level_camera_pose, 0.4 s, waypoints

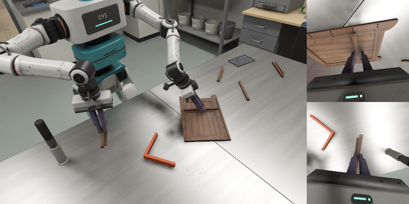R -247 569 540, -1 100 1, -99 -1 -16, 11. L 184 677 751, 50 86 -1, 3 0 100, 25. Base. Camera 703, -5 64 77, 100 8 0
R438642385499600501401499484011 L546669438550586499503500600025 B500500500

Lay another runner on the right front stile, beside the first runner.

R439642385499600501401499484000 L546662440549587499503500600025
